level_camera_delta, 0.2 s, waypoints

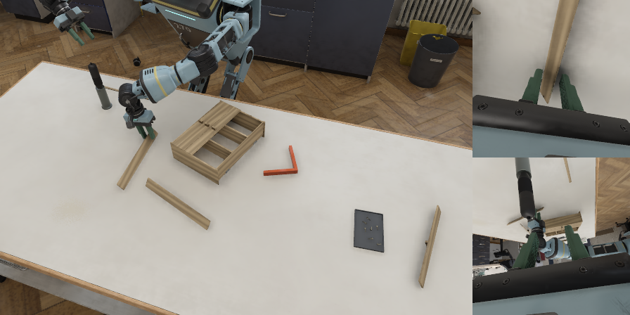R -635 805 1363, 59 71 -39, 56 0 83, 44. L -385 1076 1068, 18 98 -6, -94 19 28, 30. Base. Camera 1107, -1 75 66, 100 2 0

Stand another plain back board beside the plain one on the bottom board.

L500499500501500501482 B500500500
